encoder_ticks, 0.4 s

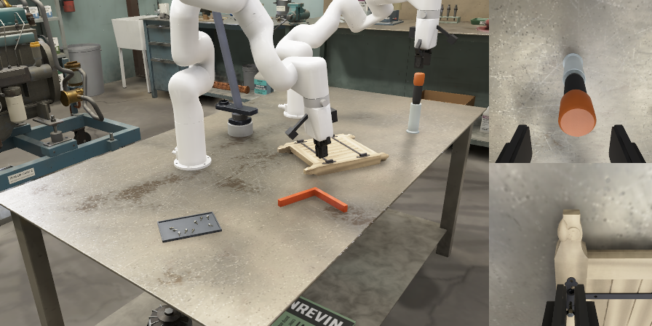R joints 13 4 9 142 11 29 134, 454 -158 82, 7 13 -99, -86 51 1, 6. L joints 106 -59 -75 100 -56 97 -149, 556 384 271, 0 0 -100, -2 -100 0, 62. Camera 1088 -1303 596, -58 71 -39, 78 62 -3
2200,2088,2146,3664,2168,2373,3573,6,3250,1381,1195,3190,1411,3153,358,62

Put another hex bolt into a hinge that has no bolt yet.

2198,2098,2145,3671,2172,2362,3564,0,3250,1382,1195,3190,1411,3153,358,62
